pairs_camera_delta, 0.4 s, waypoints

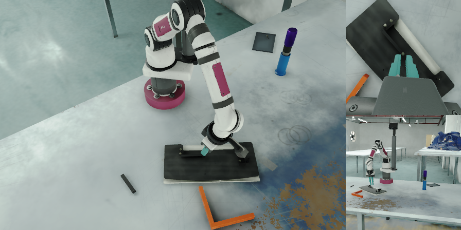R 109 116 933, -13 42 90, 71 -59 38, 10. Camera 857, -6 -65 -76

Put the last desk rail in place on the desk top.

position x=-23 y=-12 z=+7 rotation rx=+9.2 ry=+10.9 rz=-9.3 grip=+10
